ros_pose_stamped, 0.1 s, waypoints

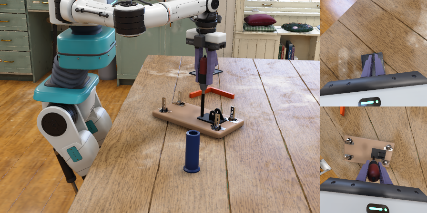R 500 -230 170, 1 1 -100, 82 -57 0, 33. L 554 445 45, 28 32 -91, 76 -65 0, 9. Base. Camera 485 -1640 619, -9 93 -36, 100 10 1
right_pose: {position: {x: 0.5005, y: -0.2299, z: 0.1702}, orientation: {x: -0.887, y: -0.461, z: -0.007, w: 0.003}}
right_gripper: {position: 0.0327}
left_pose: {position: {x: 0.5536, y: 0.4453, z: 0.0446}, orientation: {x: -0.885, y: -0.411, z: -0.197, w: 0.090}}
left_gripper: {position: 0.0094}
base: {forward: 0.0000, left: 0.0000, turn_left: 0.000}

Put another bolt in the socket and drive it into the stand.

right_pose: {position: {x: 0.4985, y: -0.2296, z: 0.1702}, orientation: {x: -0.890, y: -0.456, z: -0.009, w: 0.002}}
right_gripper: {position: 0.0000}
left_pose: {position: {x: 0.5538, y: 0.4457, z: 0.0448}, orientation: {x: -0.885, y: -0.411, z: -0.197, w: 0.090}}
left_gripper: {position: 0.0097}
base: {forward: -0.0005, left: 0.0000, turn_left: 0.000}
